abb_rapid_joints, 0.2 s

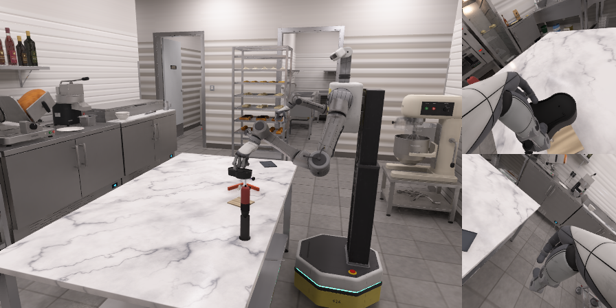R joints -10 65 18 123 61 -73 17, 486 -542 1029, 0 0 -100, 100 6 0, 3, tips 17 37 122, 19 65 123, 7 47 80, -11 43 72. L joints 8 41 -5 116 7 -102 83, 545 511 947, 16 -6 -99, -38 -92 -1, 27, tips 15 -21 123, 16 -81 124, 7 -47 81, -11 -44 71. Torso joints 794. Base. Camera 143 2038 1424, 27 -93 -24, -96 -28 0
T_ROB_R: MoveAbsJ [-10.2,64.9,17.6,123.3,61.3,-73.1,17.5], vmax, fine, tool0;
T_ROB_R: g_MoveTo 2.9;
T_ROB_R: Set_thumb [17.4,36.8,122.4];
T_ROB_R: Set_index [18.7,65.0,123.3];
T_ROB_R: Set_middle [6.9,46.9,80.2];
T_ROB_R: Set_ring [-11.1,43.3,71.5];
T_ROB_L: MoveAbsJ [8.1,41.1,-5.2,115.9,7.5,-101.6,83.4], vmax, fine, tool0;
T_ROB_L: g_MoveTo 27.0;
T_ROB_L: Set_thumb [14.8,-20.8,122.6];
T_ROB_L: Set_index [16.4,-81.0,124.0];
T_ROB_L: Set_middle [7.0,-47.1,80.5];
T_ROB_L: Set_ring [-10.7,-43.9,70.7];
Set_torso [793.5];
Set_base [0.0,0.0,0.0];

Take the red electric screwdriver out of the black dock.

T_ROB_R: MoveAbsJ [-10.3,64.9,17.6,123.4,61.3,-73.1,17.5], vmax, fine, tool0;
T_ROB_R: g_MoveTo 3.1;
T_ROB_R: Set_thumb [17.5,36.2,121.9];
T_ROB_R: Set_index [18.6,65.1,123.3];
T_ROB_R: Set_middle [6.9,46.6,80.7];
T_ROB_R: Set_ring [-11.0,43.3,71.6];
T_ROB_L: MoveAbsJ [6.0,42.1,-2.6,119.4,8.9,-103.3,82.4], vmax, fine, tool0;
T_ROB_L: g_MoveTo 13.5;
T_ROB_L: Set_thumb [15.8,-31.8,120.6];
T_ROB_L: Set_index [18.4,-70.0,121.0];
T_ROB_L: Set_middle [7.0,-47.1,76.5];
T_ROB_L: Set_ring [-10.7,-43.9,67.7];
Set_base [0.0,-0.2,0.0];
